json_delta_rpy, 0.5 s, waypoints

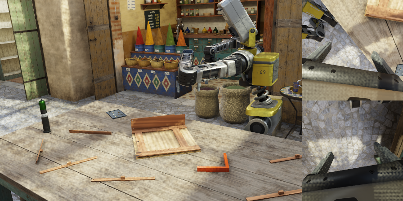R 347 -167 156, -1 0 -100, -10 99 0, 110. L 308 235 197, 1 1 -100, 81 59 1, 110. Base. Camera -458 1731 677, 54 -78 -30, -83 -55 -6

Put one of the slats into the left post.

{"right": {"position": {"x": 5.0, "y": 10.9, "z": 0.1}, "rotation": {"roll": 0.0, "pitch": 0.1, "yaw": 1.7}}, "left": {"position": {"x": -7.3, "y": 9.2, "z": 0.0}, "rotation": {"roll": 0.0, "pitch": -0.1, "yaw": 1.7}}, "base": {"forward": -0.2, "left": 0.0, "turn_left": 17.5}}
